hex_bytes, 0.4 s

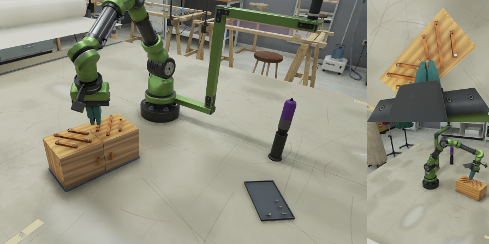R -233 423 710, -4 96 27, 99 0 14, 6. Camera 1348, 3 51 86, 100 -6 0

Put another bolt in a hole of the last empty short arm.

7E07FD882800800800FF1
